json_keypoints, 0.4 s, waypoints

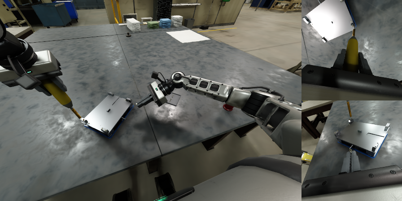R 444 -78 84, -1 88 -47, 100 1 0, 2. L 462 191 234, 30 6 -95, -18 98 0, 34. Base. Head -18 47. Camera 116 -25 461, 65 -21 -73, -31 -95 0
{"right": {"points": [444.7, -183.7, 140.0, 433.0, -77.7, 84.1, 454.8, -77.5, 84.1]}, "left": {"points": [426.4, 183.9, 348.5, 457.3, 217.0, 234.2, 467.0, 164.2, 234.1]}, "base": [0.0, 0.0, 0.000], "head": [-0.317, 0.818]}

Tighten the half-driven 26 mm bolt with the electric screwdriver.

{"right": {"points": [445.0, -184.2, 140.2, 434.2, -78.1, 84.3, 454.2, -78.0, 84.2]}, "left": {"points": [420.8, 178.6, 352.6, 454.3, 194.1, 238.0, 457.9, 174.4, 238.1]}, "head": [-0.316, 0.818]}
